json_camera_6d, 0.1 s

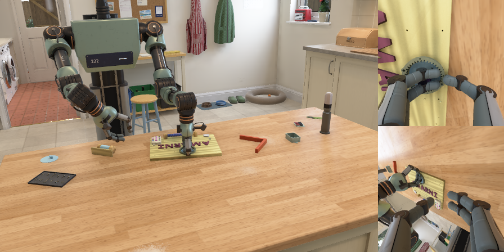R -250 28 1306, 53 57 63, -77 64 7, 25, tips 0 -22 146, 12 21 147, -12 21 147. L -5 119 1441, 4 94 35, 6 35 -94, 5, tips 0 13 130, 12 -9 131, -12 -9 130. Base. Camera 617, -4 -94 -34
{"right": {"position": [-0.250, 0.028, 1.306], "rotation": [0.368, 0.520, -0.771, -0.765, 0.640, 0.067], "gripper": 0.025, "thumb": [0.000, -0.022, 0.146], "index": [0.012, 0.021, 0.147], "middle": [-0.012, 0.021, 0.147]}, "left": {"position": [-0.005, 0.119, 1.441], "rotation": [0.998, -0.053, 0.041, 0.057, 0.346, -0.936], "gripper": 0.005, "thumb": [0.000, 0.013, 0.130], "index": [0.012, -0.009, 0.131], "middle": [-0.012, -0.009, 0.130]}, "base": [0.000, 0.000, 0.000]}

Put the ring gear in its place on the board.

{"right": {"position": [-0.249, 0.028, 1.306], "rotation": [0.368, 0.520, -0.771, -0.766, 0.639, 0.066], "gripper": 0.025, "thumb": [0.000, -0.022, 0.146], "index": [0.012, 0.020, 0.147], "middle": [-0.012, 0.021, 0.147]}, "left": {"position": [-0.005, 0.119, 1.442], "rotation": [0.998, -0.053, 0.041, 0.057, 0.347, -0.936], "gripper": 0.000, "thumb": [0.000, 0.009, 0.127], "index": [0.012, -0.006, 0.129], "middle": [-0.012, -0.005, 0.129]}, "base": [0.000, 0.000, 0.000]}
